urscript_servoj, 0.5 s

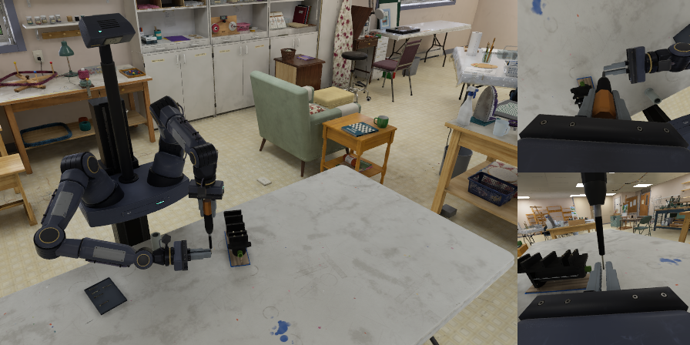R joints 39 97 58 87 39 14 31, 580 67 127, 42 90 -6, 90 -43 -1, 7. L joints -41 57 -51 57 20 82 141, 585 78 307, -1 1 -100, -66 -75 -1, 28. Torso joints 548. Base. Camera 1550 -423 1081, -70 52 -50, 59 81 1
servoj([0.6844, 1.6955, 1.0103, 1.5244, 0.6775, 0.2510, 0.5358]) # right
rq_move(238) # right
servoj([-0.7149, 0.9920, -0.8847, 0.9988, 0.3478, 1.4269, 2.4691]) # left
rq_move(191) # left
set_torso([0.548])
set_base([0.000, 0.000, 0.0000])

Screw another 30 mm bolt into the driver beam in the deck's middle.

servoj([0.7479, 1.5612, 0.9504, 1.6257, 0.5705, 0.2220, 0.4312]) # right
rq_move(235) # right
servoj([-0.7398, 0.8134, -0.8689, 1.1922, 0.2317, 1.3736, 1.9782]) # left
rq_move(255) # left
set_torso([0.549])
